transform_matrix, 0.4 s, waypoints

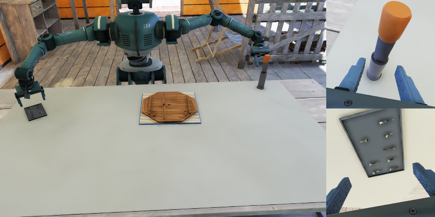R 396 -586 69, -30 -18 -94, 52 -86 0, 108. L 173 776 143, 80 0 -61, 0 -100 0, 52. Base. Camera 1610 95 793, -83 3 -55, 5 100 -1
right matrix: 0.801 0.518 -0.299 0.396 0.486 -0.855 -0.180 -0.586 -0.349 -0.001 -0.937 0.069; gripper: 0.108
left matrix: 0.606 -0.001 0.795 0.173 0.001 -1.000 -0.002 0.776 0.795 0.002 -0.606 0.143; gripper: 0.052
base: 0.000 0.000 0.000

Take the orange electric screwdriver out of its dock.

left matrix: 0.606 0.000 0.795 0.214 0.000 -1.000 0.000 0.777 0.795 0.000 -0.606 0.132
